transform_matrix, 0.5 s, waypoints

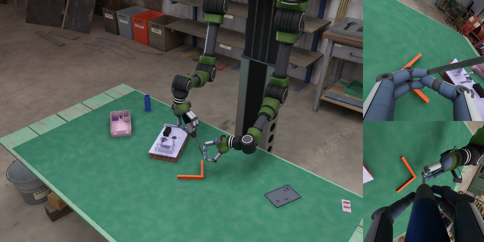R 553 14 234, 5 62 -79, -28 76 58, 26, tips 0 -21 144, 12 23 146, -12 20 146. L 558 104 112, 66 -50 -56, -29 -86 43, 0, tips 0 3 128, 12 -3 131, -12 -3 130. Base. Camera 1633 965 1231, -61 -57 -55, -68 73 -1
right matrix: -0.960 -0.276 0.049 0.553 -0.189 0.765 0.616 0.014 -0.208 0.582 -0.786 0.234; gripper: 0.026; thumb: 0.000 -0.021 0.144; index: 0.012 0.023 0.146; middle: -0.012 0.020 0.146
left matrix: 0.695 -0.287 0.659 0.558 0.122 -0.856 -0.502 0.104 0.708 0.429 -0.560 0.112; gripper: 0.000; thumb: 0.000 0.003 0.128; index: 0.012 -0.003 0.131; middle: -0.012 -0.003 0.130
base: 0.000 0.000 0.000

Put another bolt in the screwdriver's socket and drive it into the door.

right matrix: -0.960 -0.276 0.048 0.553 -0.189 0.765 0.616 0.014 -0.207 0.582 -0.786 0.235; gripper: 0.011; thumb: 0.000 -0.003 0.137; index: 0.012 0.005 0.140; middle: -0.012 0.007 0.142
left matrix: 0.570 -0.199 0.797 0.559 0.236 -0.890 -0.391 0.102 0.787 0.410 -0.460 0.112; thumb: 0.000 0.001 0.127; index: 0.012 0.000 0.129; middle: -0.012 -0.001 0.129
